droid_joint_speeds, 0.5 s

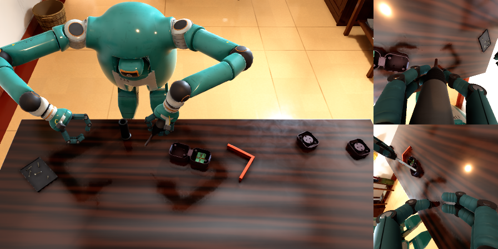R joints 83 80 -56 106 -57 58 -89, 502 -145 953, 6 69 -72, 60 -60 -53, 20, tips 0 -19 129, 12 18 131, -12 18 130. L joints 106 72 -70 102 -65 74 -38, 499 131 981, -2 -41 -91, 0 -91 41, 24, tips 0 22 145, 12 -18 145, -12 -21 147. Torso joints 417. Base. Camera 1258 241 1935, -64 1 -77, 0 100 1

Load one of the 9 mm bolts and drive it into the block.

[-0.01, -0.01, -0.01, -0.01, 0.00, -0.01, -0.01, 0.84, 0.000, 0.000, 0.000, 0.000, 0.000, 0.000, 0.000, 0.000, 0.000, -0.03, 0.33, -0.11, 0.10, -0.22, 0.29, 0.00, 0.93, 0.000, 0.000, 0.000, 0.000, 0.000, 0.000, 0.000, 0.000, 0.000, 0.004, 0.000, 0.000, 0.000]
